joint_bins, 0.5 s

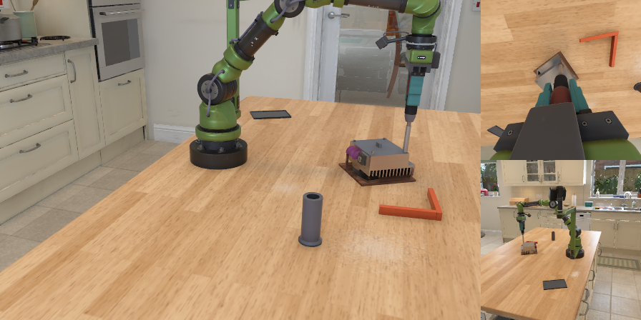R joints 8 36 18 62 -42 100 -28, 513 15 220, 0 0 -100, 9 -100 0, 35. Camera 464 -1164 485, -30 88 -36, 95 32 0

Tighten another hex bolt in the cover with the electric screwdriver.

128 128 128 127 127 129 127 0
